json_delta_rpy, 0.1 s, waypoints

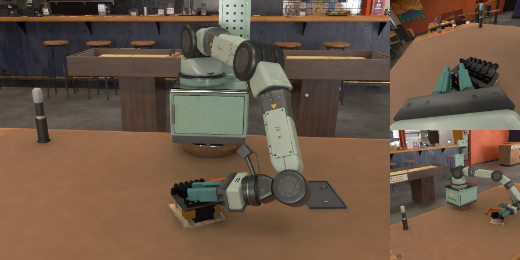R 487 -3 81, -26 -94 -21, -96 27 0, 21. Camera 1282 79 502, -94 -10 -32, -10 99 0

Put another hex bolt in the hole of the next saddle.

{"arm": {"position": {"x": -0.1, "y": 0.0, "z": 8.4}, "grip": 0.26}}
